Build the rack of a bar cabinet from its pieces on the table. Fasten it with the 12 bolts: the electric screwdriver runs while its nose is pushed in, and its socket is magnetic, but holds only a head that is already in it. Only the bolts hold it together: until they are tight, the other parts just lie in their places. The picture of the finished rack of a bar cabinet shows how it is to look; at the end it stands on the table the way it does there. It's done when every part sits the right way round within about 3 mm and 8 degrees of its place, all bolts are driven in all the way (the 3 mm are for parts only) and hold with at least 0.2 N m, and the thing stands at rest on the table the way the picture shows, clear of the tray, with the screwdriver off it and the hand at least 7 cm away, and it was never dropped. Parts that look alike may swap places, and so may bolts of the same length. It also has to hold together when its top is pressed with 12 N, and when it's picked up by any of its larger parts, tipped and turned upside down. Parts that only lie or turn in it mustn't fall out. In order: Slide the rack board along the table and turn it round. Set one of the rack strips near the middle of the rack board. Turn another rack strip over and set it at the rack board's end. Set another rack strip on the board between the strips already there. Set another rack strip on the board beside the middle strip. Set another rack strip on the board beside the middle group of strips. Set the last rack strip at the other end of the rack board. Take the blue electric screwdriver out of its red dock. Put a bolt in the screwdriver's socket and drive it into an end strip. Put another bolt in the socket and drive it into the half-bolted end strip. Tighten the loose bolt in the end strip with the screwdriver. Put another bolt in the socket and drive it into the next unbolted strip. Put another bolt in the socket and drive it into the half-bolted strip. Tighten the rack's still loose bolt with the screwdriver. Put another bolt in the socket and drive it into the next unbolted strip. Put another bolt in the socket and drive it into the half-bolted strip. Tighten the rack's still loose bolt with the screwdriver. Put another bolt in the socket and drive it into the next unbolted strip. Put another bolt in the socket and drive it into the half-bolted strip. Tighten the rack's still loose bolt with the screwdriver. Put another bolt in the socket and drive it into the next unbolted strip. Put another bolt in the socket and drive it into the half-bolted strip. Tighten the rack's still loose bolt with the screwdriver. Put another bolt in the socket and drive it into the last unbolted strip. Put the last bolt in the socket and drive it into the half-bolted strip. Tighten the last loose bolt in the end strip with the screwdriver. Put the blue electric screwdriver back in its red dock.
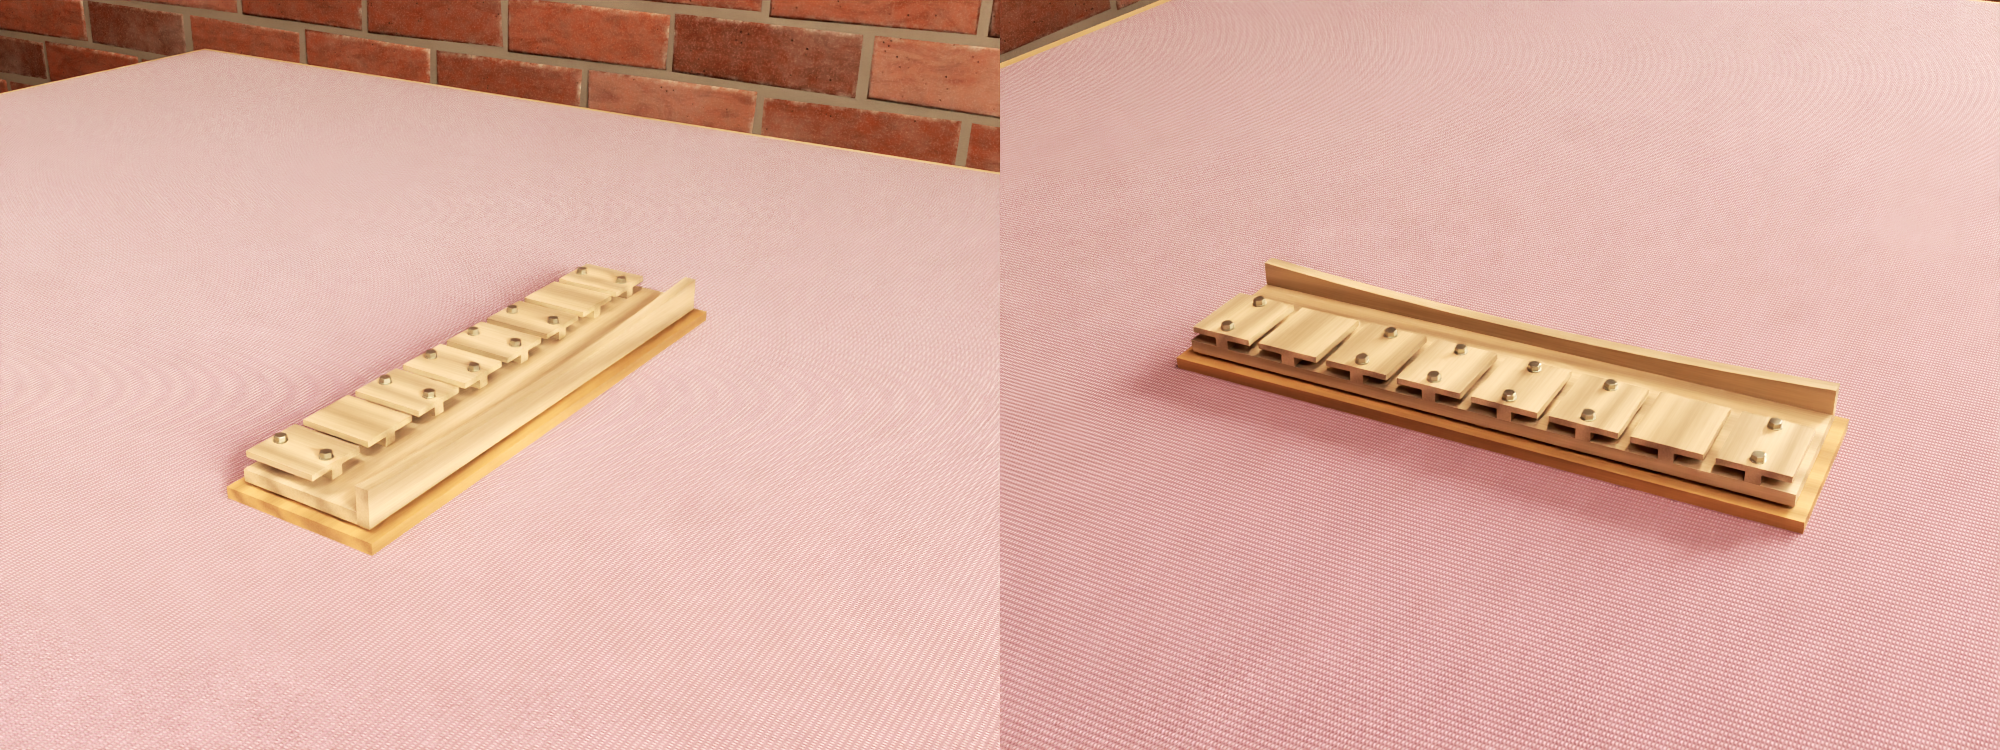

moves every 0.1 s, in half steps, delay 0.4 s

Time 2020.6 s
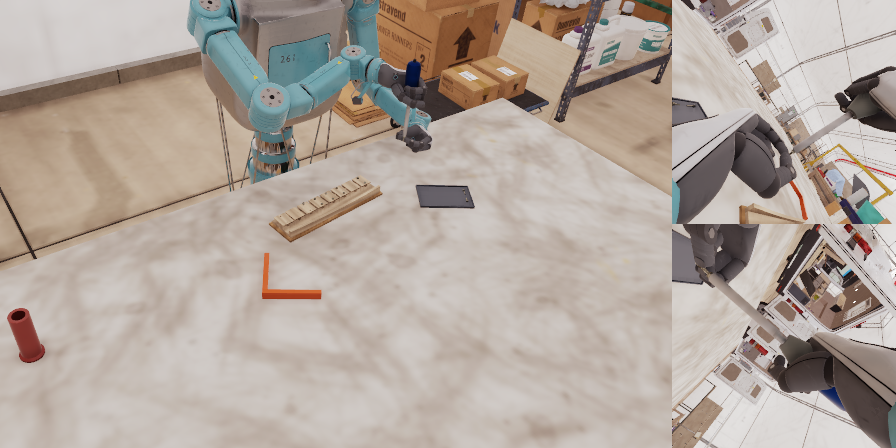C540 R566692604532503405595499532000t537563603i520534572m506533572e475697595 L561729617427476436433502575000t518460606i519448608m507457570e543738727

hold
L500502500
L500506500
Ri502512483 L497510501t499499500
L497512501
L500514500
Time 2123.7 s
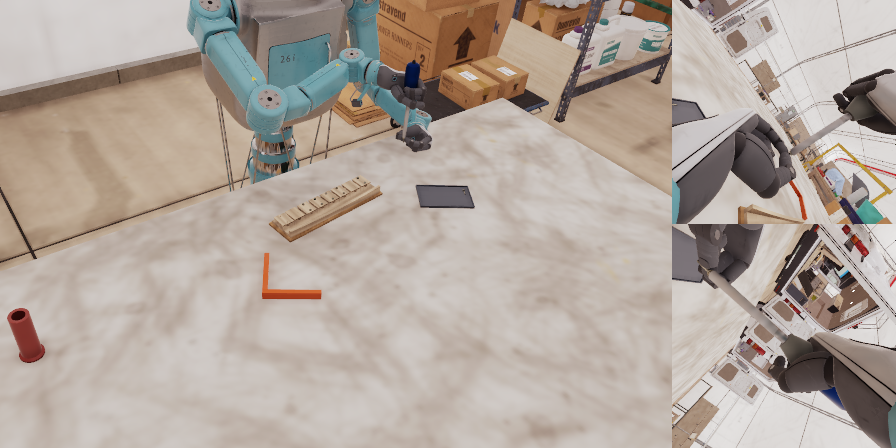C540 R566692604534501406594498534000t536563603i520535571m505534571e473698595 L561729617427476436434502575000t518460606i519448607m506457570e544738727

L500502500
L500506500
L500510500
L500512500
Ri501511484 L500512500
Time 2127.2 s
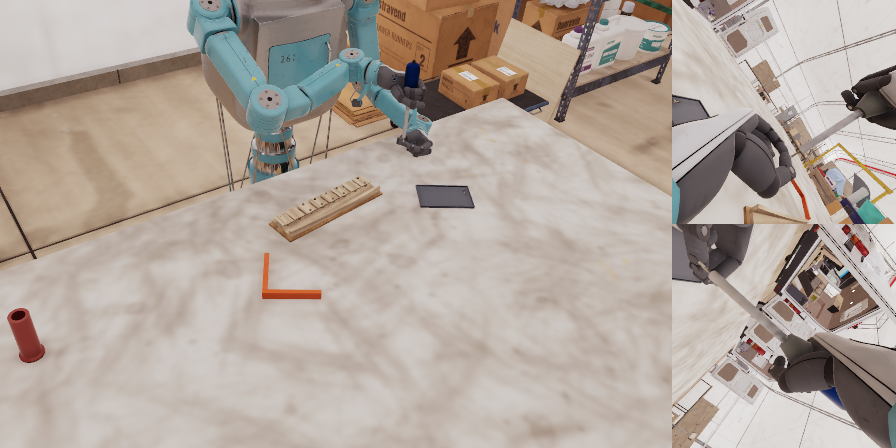C540 R566692604534501406594498534000t536563603i520535571m505534571e473698595 L562732615427476436434502575000t518460606i519448607m506456570e543739725

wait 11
Ri501511484
hold
hold
hold
hold
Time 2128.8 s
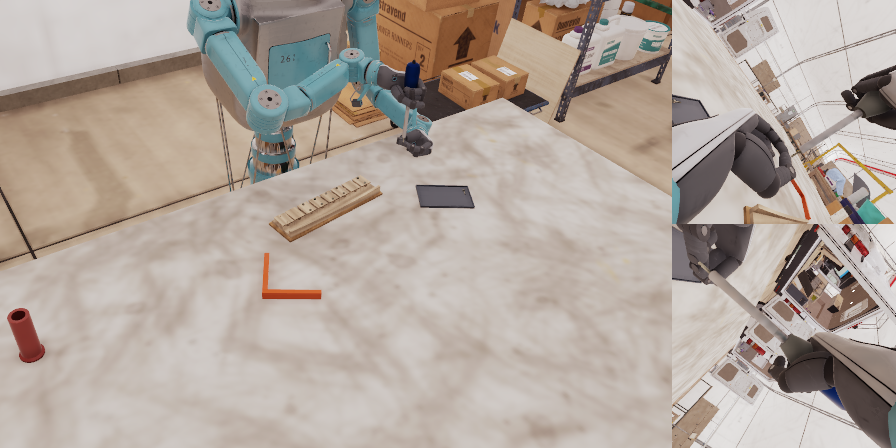C540 R566692604534501406594498534000t536563603i520535571m505534571e473698595 L562732615427476436434502575000t518460606i519448607m506456570e543739725

Ri502511484
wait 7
Rm501510487
hold
hold
Ri502511484
hold
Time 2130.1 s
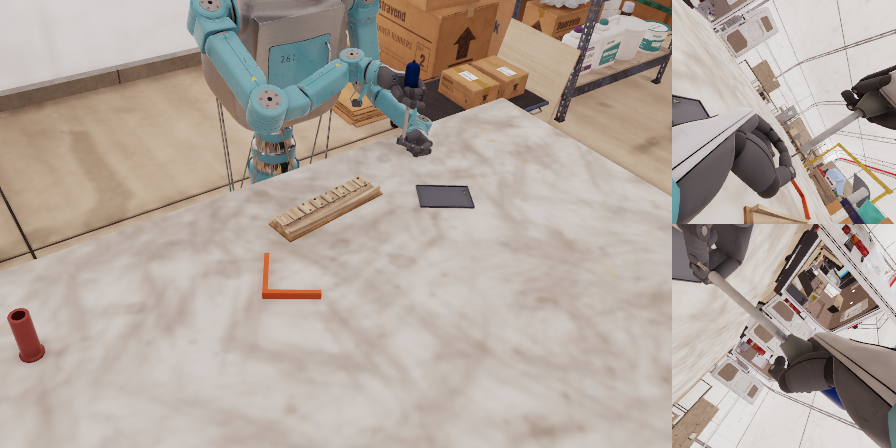C540 R566692604534501406594498534000t536563603i519535571m506534571e473698595 L562732615427476436434502575000t518460606i519448607m506456570e543739725

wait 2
R498498499m500510487 L501500503t501497498i501503498
R497496498 L504502505t501491495i501508495m500500499
R490496492 L509504509t502487492i503512492m500500497
R481496485 L514508512t502486491i501512492
R467498477502502501500 L520508513504502493500t502488492i499510493
R451500468e455498470 L525504512507502483500t502494496i500505496m500500502
R437506461 L527498508512502475500t502503500i499496500m500500505
R427512455500504500500 L527494501516504463500t502506501i499492501m500500504
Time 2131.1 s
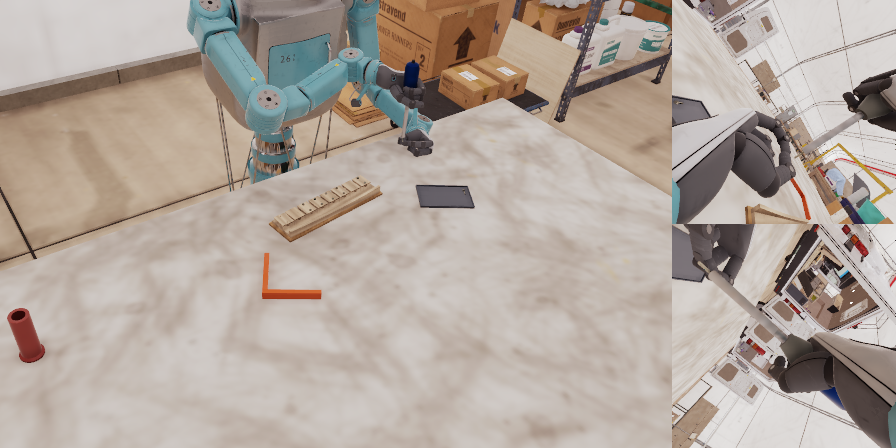C540 R565692603534501406594498534000t536563603i520535571m506534571e472698594 L563733616427476436434502575000t518458605i523450606m506456569e544739725

R417514452e414502466 L527492497521504454500
R414516450503504499500 L528490495524502449500t500504501m500500502
R414514450503504499500m499510486 L525490496526500448500m500500502
R414512450e399488480 L526490494526498448500m500500502
R414514448500504500500 L527492492526496448500m500500502
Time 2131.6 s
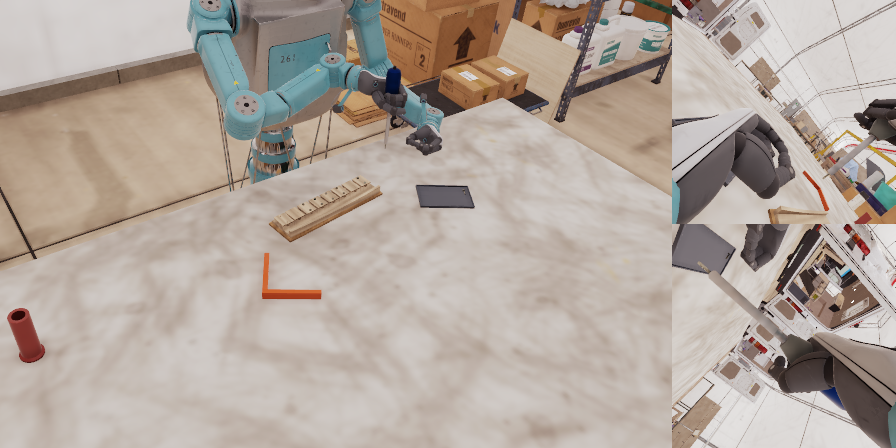C540 R551693594532501405595498532000t536563603i520535571m506534571e458699586 L569734619423495436436508577000t517460605i519446607m506457571e553736729

R414516448i503511484 L527492492528494449500
R414518450502504501500e391476503 L528494490530490450500
R414516450502504501500m500510487 L532498488529482452500
R415516451502504501500 L537504486528476454500
R421520452 L538512485528470458500
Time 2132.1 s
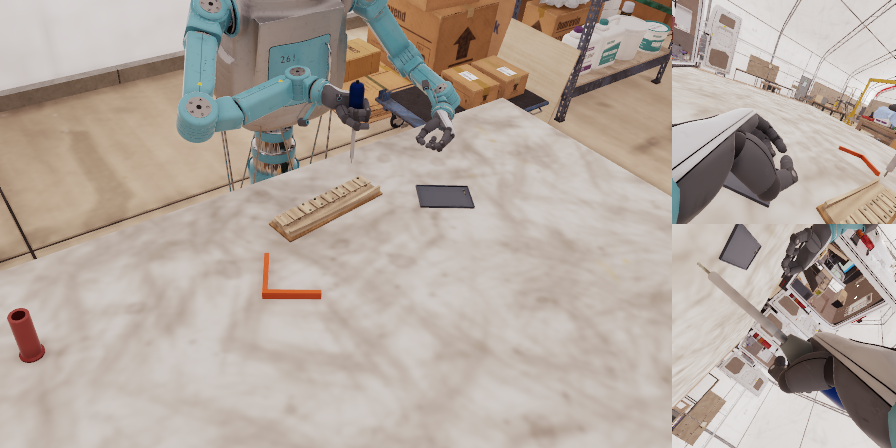C540 R529697581530501405595497530000t536563603i519535571m505534571e431697580 L576734617433545441442518580000t518464606i518441608m506457573e575724734

R428526456500502500500i502511484m501510487e417468525 L540520486529464468500
R434530461 L539526487530458475500
R440532464502502501500 L536530488529454484500
R445536467 L534532489530450491500
R452538471 L532534488532450500500
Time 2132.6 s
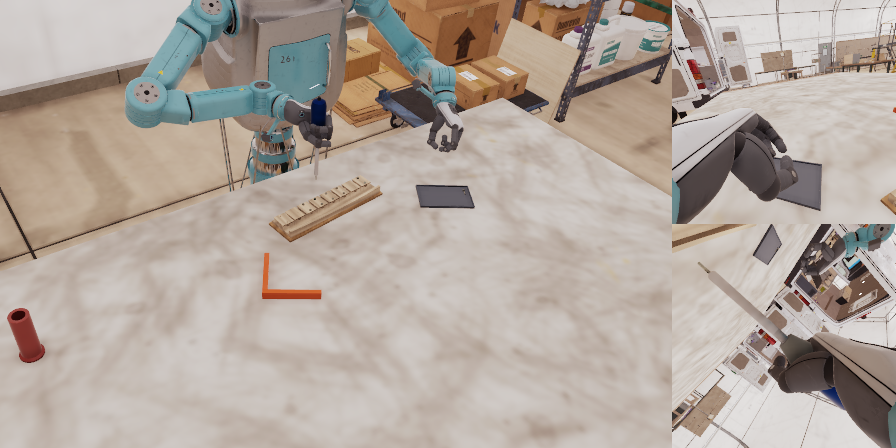C540 R506702567528502404596498528000t536563603i520535571m505534571e402690583 L587736615469581450437522575000t518464606i518441608m506457574e579722727

R458536477 L529532489532448504500
R467532482 L526530489529448505500
R477526487 L524528490529448505500
R486520492 L524526490528450507500
R495514497m500510486 L521524491525452505500
